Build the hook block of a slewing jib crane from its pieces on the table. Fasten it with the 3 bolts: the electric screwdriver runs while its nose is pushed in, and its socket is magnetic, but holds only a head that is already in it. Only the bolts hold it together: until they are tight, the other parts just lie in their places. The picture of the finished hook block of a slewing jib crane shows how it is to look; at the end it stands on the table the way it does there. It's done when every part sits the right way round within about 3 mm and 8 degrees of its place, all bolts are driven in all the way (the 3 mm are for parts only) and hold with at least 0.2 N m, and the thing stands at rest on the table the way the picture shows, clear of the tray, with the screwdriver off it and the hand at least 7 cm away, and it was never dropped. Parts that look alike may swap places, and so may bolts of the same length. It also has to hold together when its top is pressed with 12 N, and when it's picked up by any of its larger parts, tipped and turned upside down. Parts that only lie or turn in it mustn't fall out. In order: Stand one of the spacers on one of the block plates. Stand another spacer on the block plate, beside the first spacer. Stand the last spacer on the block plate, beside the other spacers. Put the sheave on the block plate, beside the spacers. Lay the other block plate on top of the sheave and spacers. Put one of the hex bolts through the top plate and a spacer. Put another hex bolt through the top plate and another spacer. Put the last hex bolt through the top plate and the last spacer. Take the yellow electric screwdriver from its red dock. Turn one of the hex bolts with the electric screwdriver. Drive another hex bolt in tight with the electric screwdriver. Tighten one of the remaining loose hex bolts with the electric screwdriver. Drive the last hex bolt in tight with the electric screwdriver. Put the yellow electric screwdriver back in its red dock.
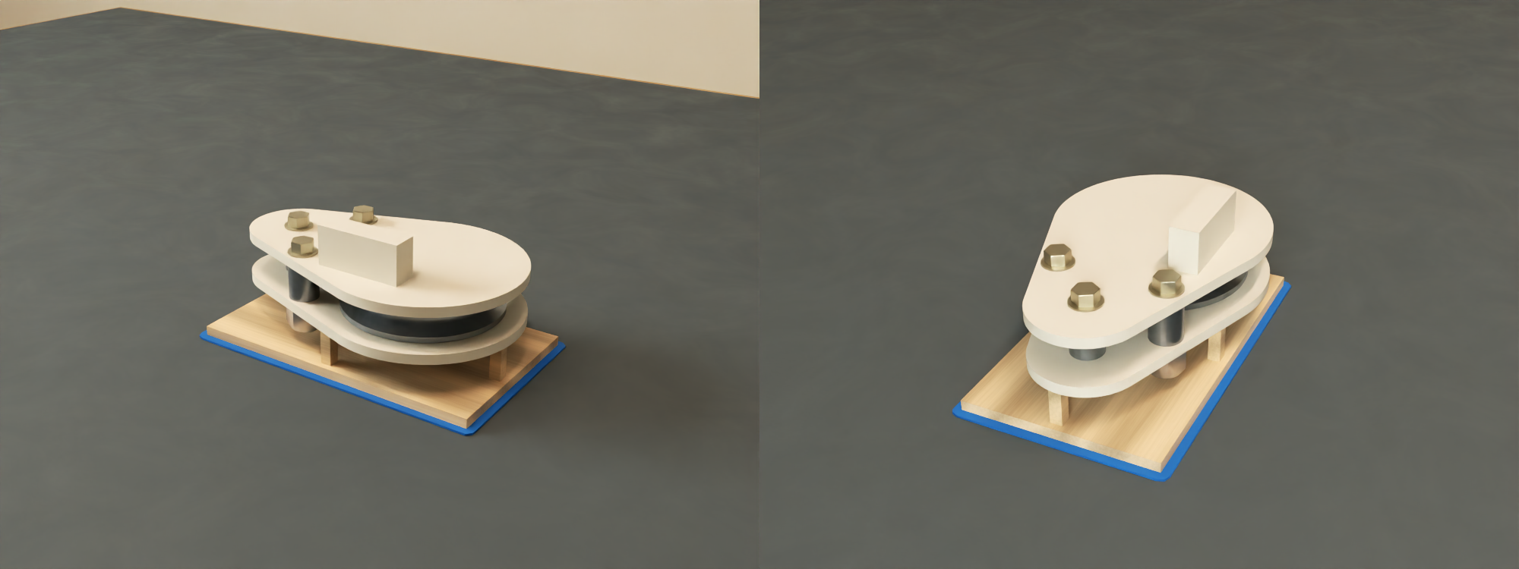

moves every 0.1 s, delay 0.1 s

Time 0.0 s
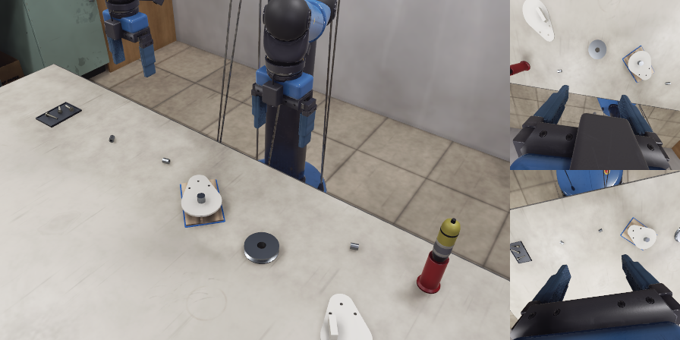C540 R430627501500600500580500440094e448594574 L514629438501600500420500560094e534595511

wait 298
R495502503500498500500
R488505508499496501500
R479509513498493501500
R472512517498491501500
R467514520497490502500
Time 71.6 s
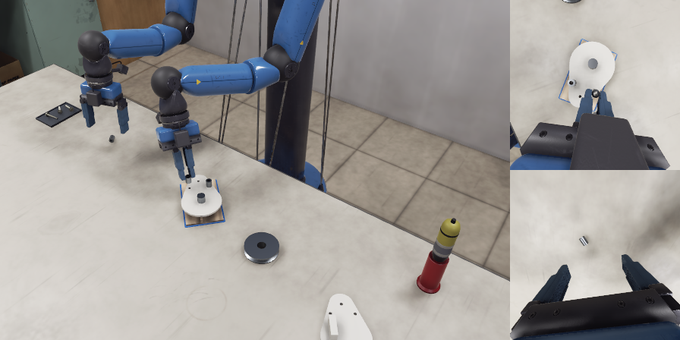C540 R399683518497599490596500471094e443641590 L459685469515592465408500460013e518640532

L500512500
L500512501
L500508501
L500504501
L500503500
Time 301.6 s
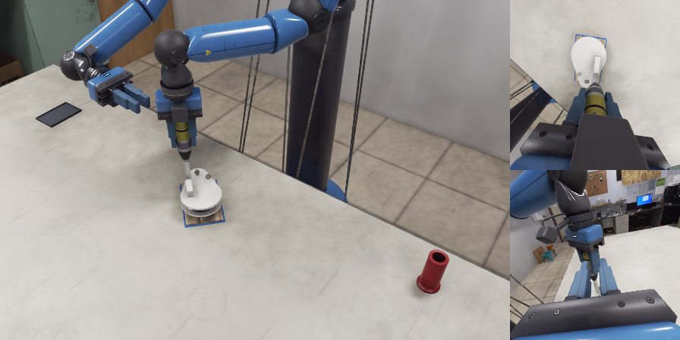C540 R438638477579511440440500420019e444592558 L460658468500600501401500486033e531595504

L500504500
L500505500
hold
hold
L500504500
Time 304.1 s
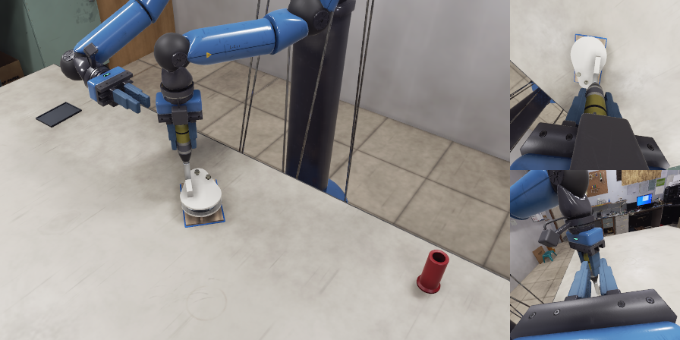C540 R438638477579511440440500420019e444592558 L460660468500600501401500486033e530595504

hold
hold
hold
hold
hold
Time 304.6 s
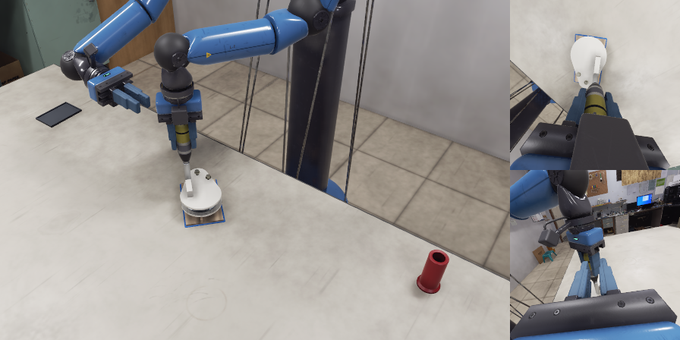C540 R438638477579511440440500420019e444592558 L460660468500600501401500486033e530595504

hold
hold
hold
hold
hold
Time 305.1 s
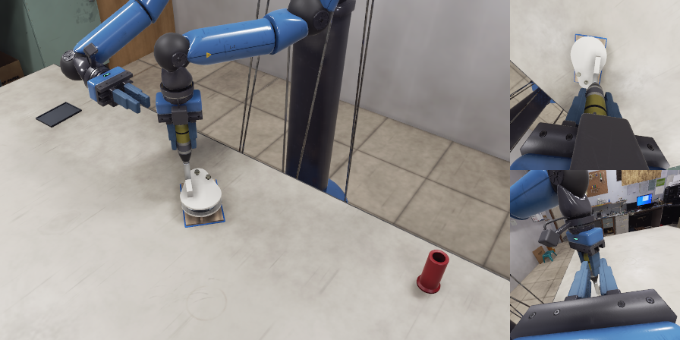C540 R438638477579511440440500420019e444592558 L460660468500600501401500486033e530595504

hold
hold
hold
hold
hold
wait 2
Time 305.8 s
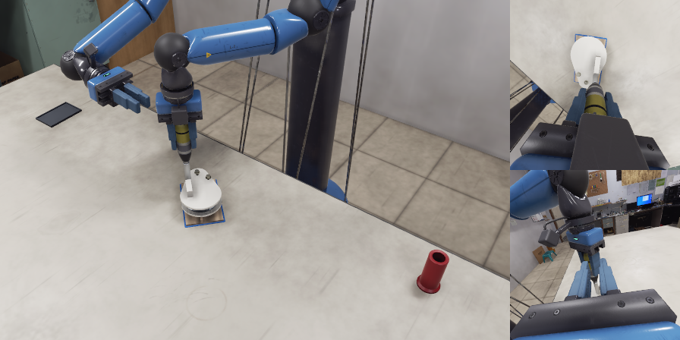C540 R438638477579511440440500420019e444592558 L460660468500600501401500486033e530595504

hold
hold
L501499500
L501489500
L504484501
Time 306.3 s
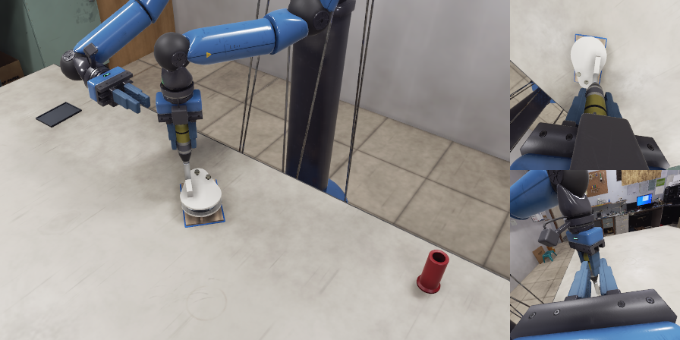C540 R438638477579511440440500420019e444592558 L460659468500600501401500486033e531595504

L510481502
L519487504
L526495506
L525501506
L516504503
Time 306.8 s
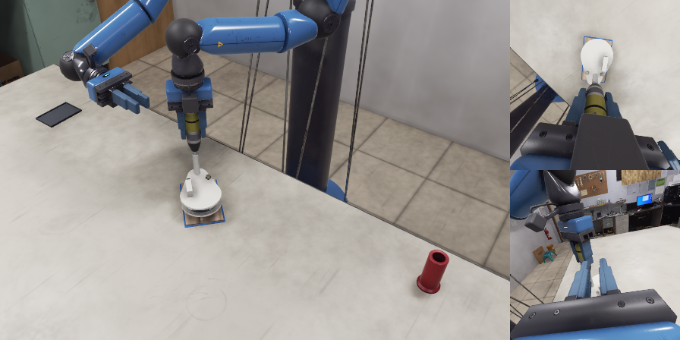C540 R438638477579511440440500420019e444592558 L467653469500600501401500486033e538598507

L508504501
hold
hold
hold
hold
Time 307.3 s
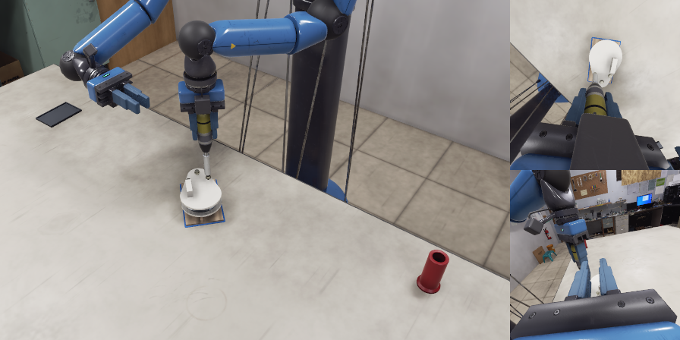C540 R438638477579511440440500420019e444592558 L472654470500600501401500486033e542600509

L501499501
hold
hold
hold
hold
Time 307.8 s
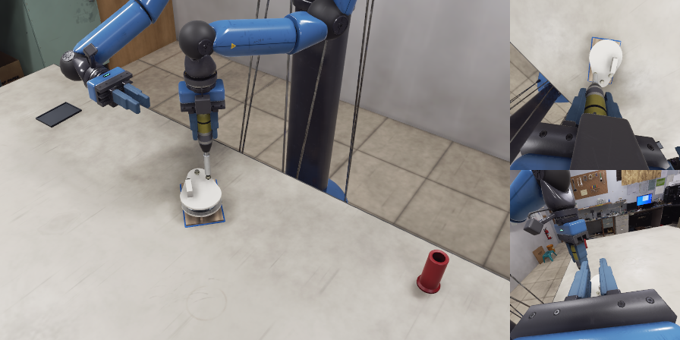C540 R438638477579511440440500420019e444592558 L472654470500600501401500486033e542600509

hold
hold
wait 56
L500501500
L500503500
L500504500
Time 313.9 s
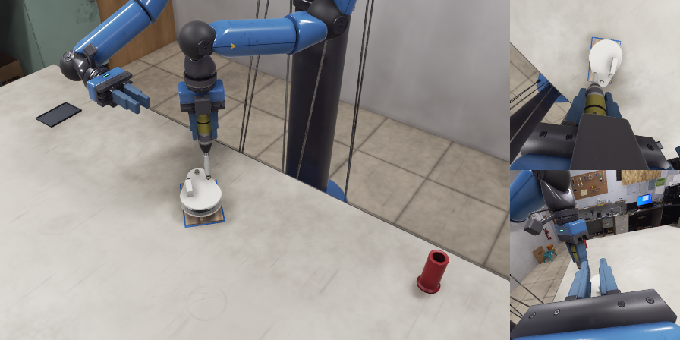C540 R438638477579511440440500420019e444592558 L472655470500600501401500486033e542600509

L500504500
L500504501
L500505501
hold
L501504500
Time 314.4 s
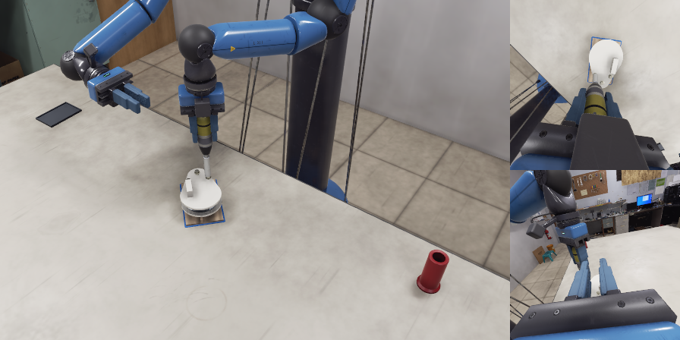C540 R438638477579511440440500420019e444592558 L472657471500600501401500486033e541600509

L501504499
L501505499
hold
L500504499
hold
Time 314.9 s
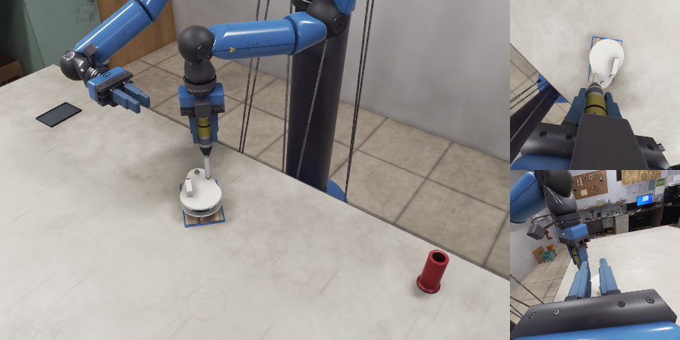C540 R438638477579511440440500420019e444592558 L472657471501600501401501486033e541600509

L500505500
L500505500
hold
hold
L501505500
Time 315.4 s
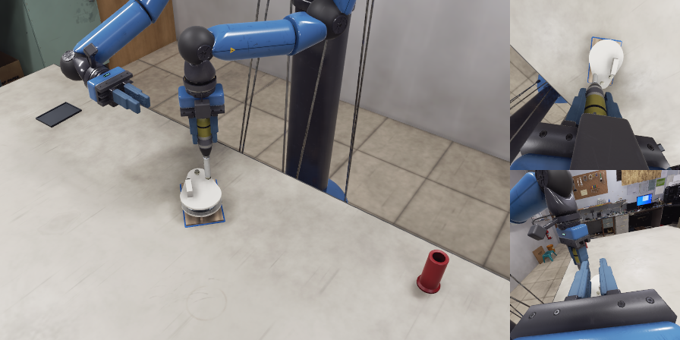C540 R438638477579511440440500420019e444592558 L472657470500600501401501486033e541600509

hold
hold
hold
L500505501
hold
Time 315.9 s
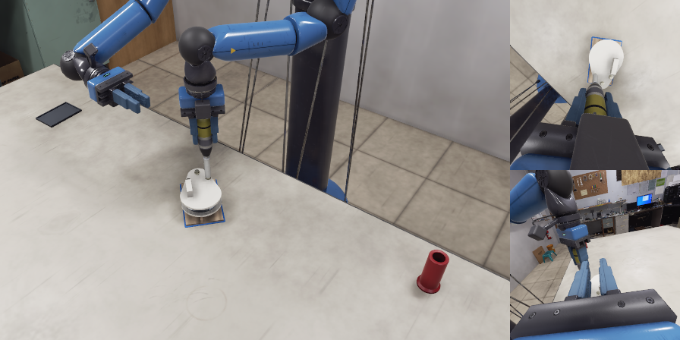C540 R438638477579511440440500420019e444592558 L472658470500600501401500486033e541600509

hold
hold
L500505500
hold
hold
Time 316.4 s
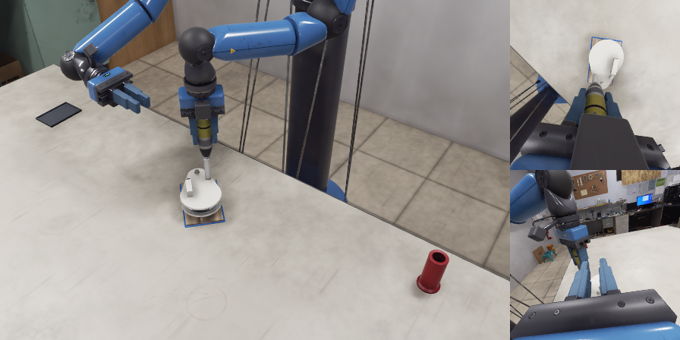C540 R438638477579511440440500420019e444592558 L472658470500600501401500486033e541600509

L501505500
hold
L500505500
L500505500
hold
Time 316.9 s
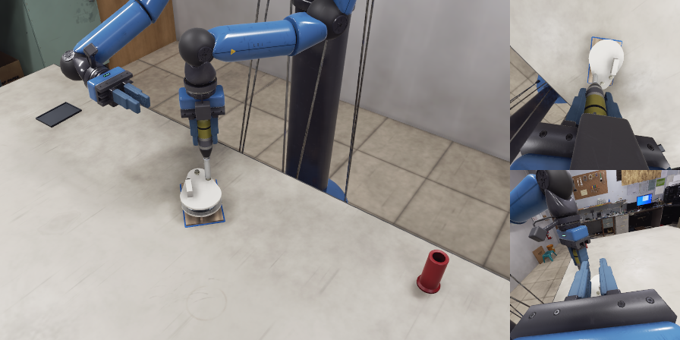C540 R438638477579511440440500420019e444592558 L472658470500600501401500486033e541600509

L500504500
L500503500
L500504500
L500504500
L500504500
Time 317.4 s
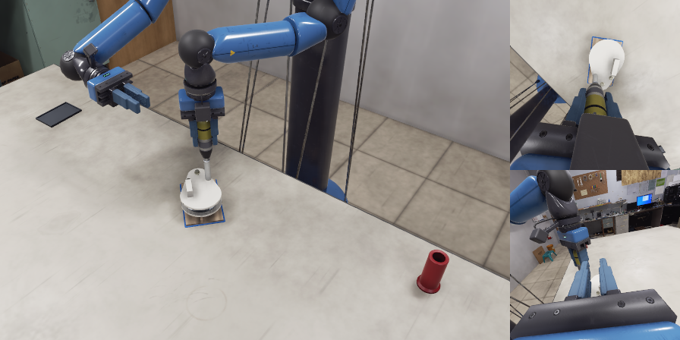C540 R438638477579511440440500420019e444592558 L472659470501600501401501485033e541600509

hold
L500504500
hold
hold
hold
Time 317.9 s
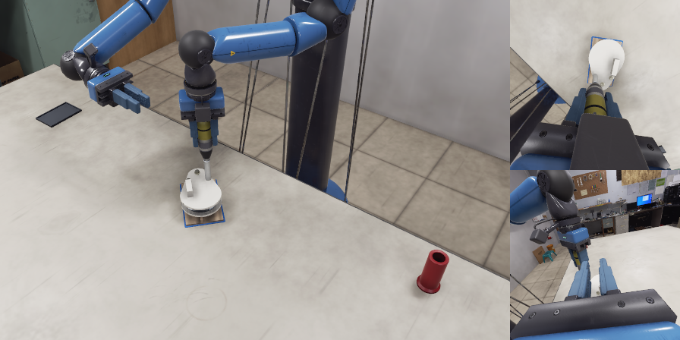C540 R438638477579511440440500420019e444592558 L472659470500600501401501486033e541600509

hold
hold
hold
hold
hold
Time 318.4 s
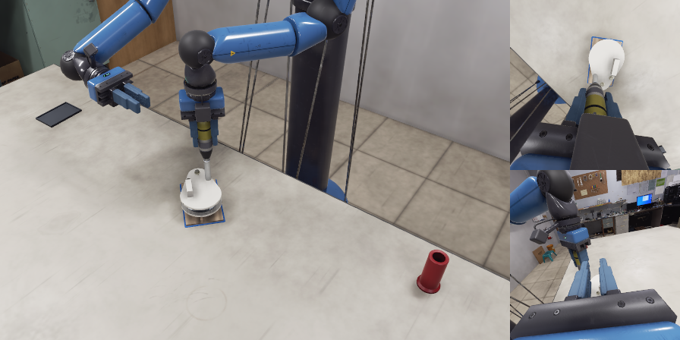C540 R438638477579511440440500420019e444592558 L472659470500600501401501486033e541600509

hold
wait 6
L500501500
L500494500
L499488500
L497483501
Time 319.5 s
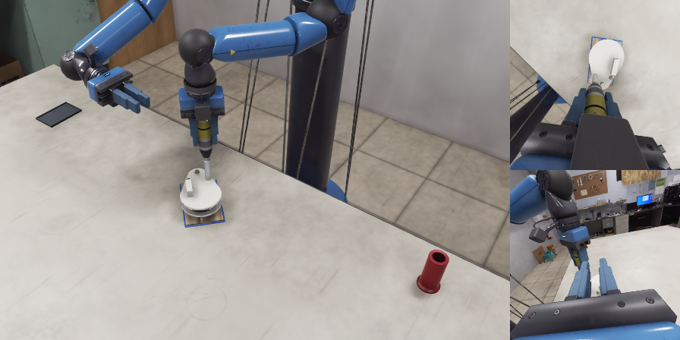C540 R438638477579511440440500420019e444592558 L472658470500600501401500486033e541600509

L493481504
L487489510
L484497512
L487502508
L493504504
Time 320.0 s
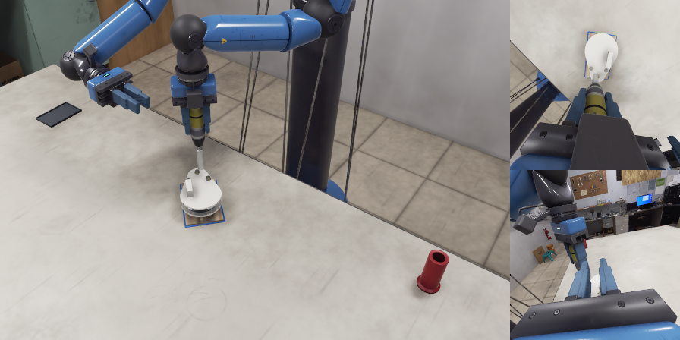C540 R438638477579511440440500420019e444592558 L467653474500600501401500486033e538599509

L497503502
hold
hold
hold
hold
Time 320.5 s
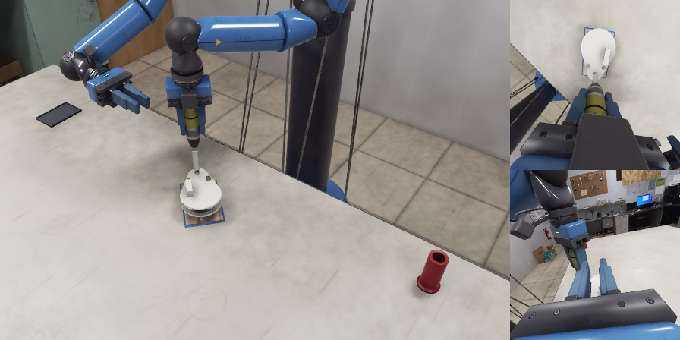C540 R438638477579511440440500420019e444592558 L465654475500600501401500486033e537598509

hold
hold
hold
hold
hold
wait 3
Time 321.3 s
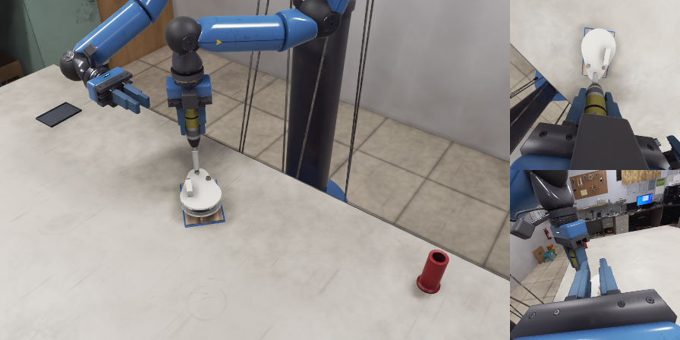C540 R438638477579511440440500420019e444592558 L465654475500600501401500486033e537598509

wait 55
L501500500
L501502500
L501504500
L500505500
L500505500
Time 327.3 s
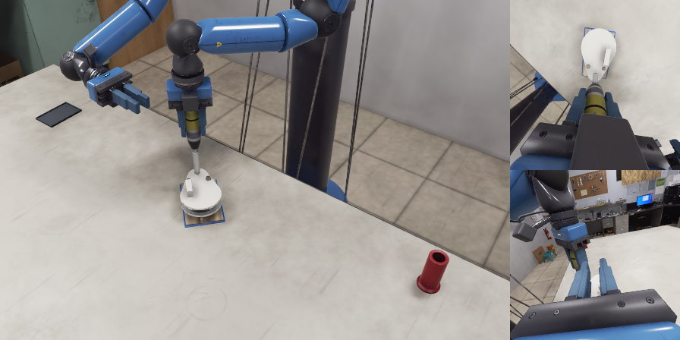C540 R438638477579511440440500420019e444592558 L465656475500600501401500486033e537599509

L500506501
hold
L501503500
L501503500
L501505500
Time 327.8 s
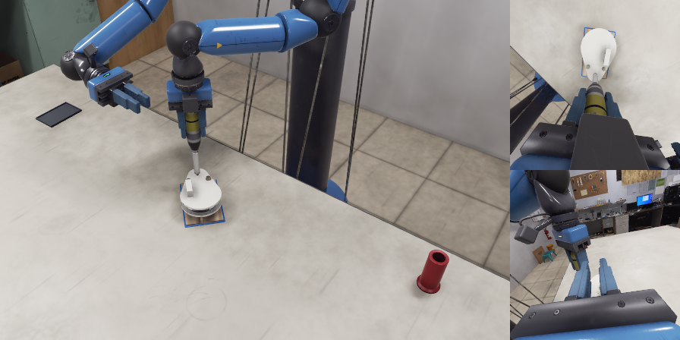C540 R438638477579511440440500420019e444592558 L465656475500600501401500486033e537598509

hold
hold
L500503500
hold
L500503500
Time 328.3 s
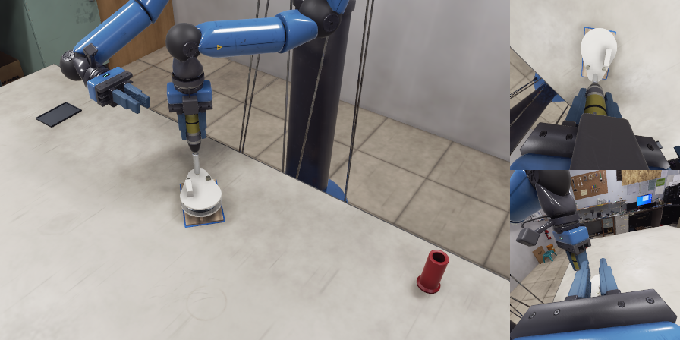C540 R438638477579511440440500420019e444592558 L465658475500600501401500486033e537598509

L500504500
hold
L501504500
hold
hold
